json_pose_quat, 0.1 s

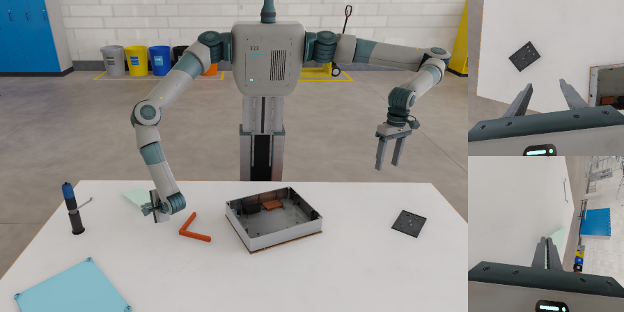R 400 -515 28, -59 -62 -51, -51 -20 84, 5. L 433 441 258, 0 0 -100, 44 -90 0, 72. Base. Camera 1604 -110 896, -89 -2 -46, -2 100 -1
{"right": {"position": [0.400, -0.515, 0.028], "rotation": [0.478, 0.764, -0.415, -0.127], "gripper": 0.005}, "left": {"position": [0.433, 0.441, 0.258], "rotation": [0.000, -0.975, -0.223, 0.001], "gripper": 0.072}, "base": [0.000, 0.000, 0.000]}

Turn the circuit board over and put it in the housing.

{"right": {"gripper": 0.003}}
